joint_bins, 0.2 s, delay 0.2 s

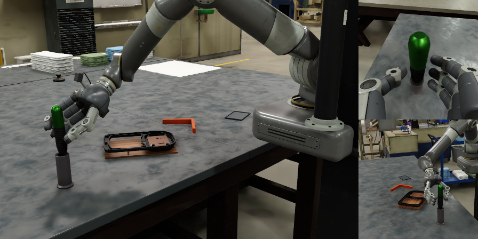R joints -64 50 -40 98 82 80 -59, 512 552 157, -7 83 -56, 100 8 -1, 46, tips 0 -36 176, 30 33 178, 0 33 178, -30 34 178. Torso joints 701. Base. Camera -533 1065 542, 70 -64 -30, -68 -73 -1

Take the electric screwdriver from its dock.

113 131 112 115 102 122 166 76 128 128 128 128 128 128 128 128 128 128 128 128 127 128 128 128
